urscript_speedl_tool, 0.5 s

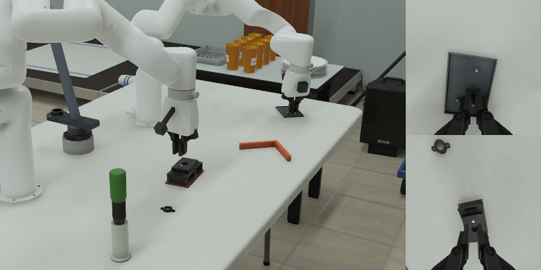R -54 670 1577, -3 100 1, -84 -3 55, 13. L 362 755 2188, -4 99 13, 94 0 33, 8. Camera 786, 1 37 93, 100 -2 0

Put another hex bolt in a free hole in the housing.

speedl(in_tool([0.000, 0.000, 0.000, 0.00, 0.00, 0.00]), a=5) # right
rq_move(218) # right
speedl(in_tool([-0.001, 0.000, 0.002, 0.00, 0.00, 0.00]), a=5) # left
rq_move(255) # left
